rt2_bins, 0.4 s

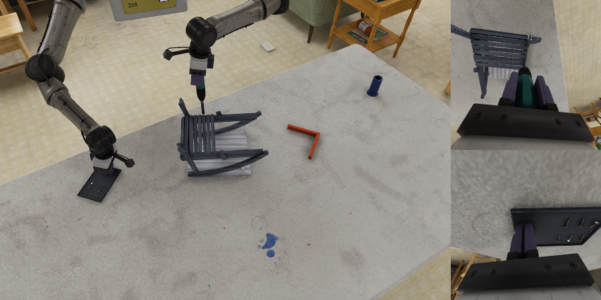R 586 -281 18, -5 -14 -99, 92 -38 1, 2. L 516 98 308, -4 -15 -99, -97 26 0, 30. Base. Camera 1458 -31 1064, -62 14 -77, 25 97 -2

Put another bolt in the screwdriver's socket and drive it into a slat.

0 128 128 128 128 128 128 245 127 129 127 128 128 128 254 128 128 128
